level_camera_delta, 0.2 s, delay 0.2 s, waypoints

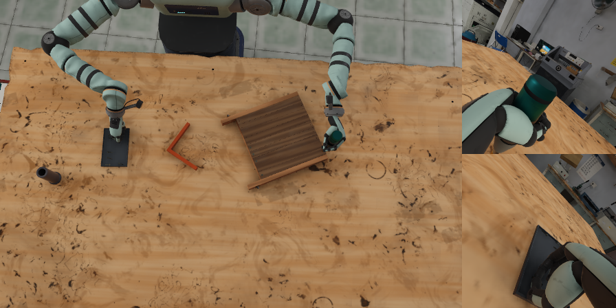R -398 1465 450, 0 100 0, -26 0 -97, 0, tips 15 33 91, 16 44 92, 5 37 58. L 315 1290 348, -63 22 -74, -77 -11 62, 0, tips 12 -41 101, 19 -40 102, 4 -31 96. Base. Camera 1466, 1 97 25, 100 -1 0

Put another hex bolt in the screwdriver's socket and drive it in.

R500494499t500502499i500499500m500500501 L499504501500500500500t505488495i497512494m500502499 B500500500
